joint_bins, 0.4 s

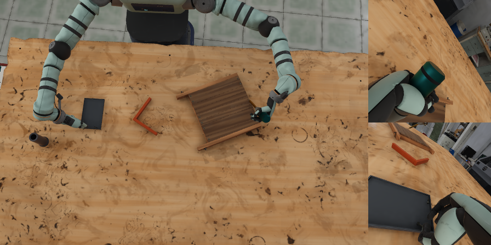R joints 81 53 -29 46 130 -105 -19, 686 -305 17, -18 11 -98, 50 87 0, 3, tips 15 28 91, 15 51 92, 5 36 62. L joints 54 85 -19 65 -69 72 -133, 664 448 157, 32 -94 -10, -64 -29 71, 0, tips 12 -45 98, 19 -40 102, 4 -30 97. Torso joints 83. Base. Camera 1037 172 1466, -25 -1 -97, -4 100 1

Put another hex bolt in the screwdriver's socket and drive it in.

123 125 128 129 124 134 124 8 128 128 128 128 128 128 128 128 128 121 128 131 135 131 121 131 0 128 128 128 128 128 128 128 128 128 128 128 128 128
